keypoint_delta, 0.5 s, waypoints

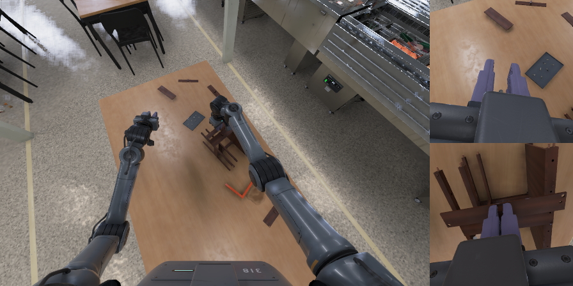R 20 742 398, 0 100 0, 75 0 66, 7. L -316 619 404, -11 57 82, 99 17 1, 22. Base. Head 0 68. Camera 943, 0 93 38, 100 0 0

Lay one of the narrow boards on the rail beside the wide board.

R499522500504501504495501495 L500500500 B500500500
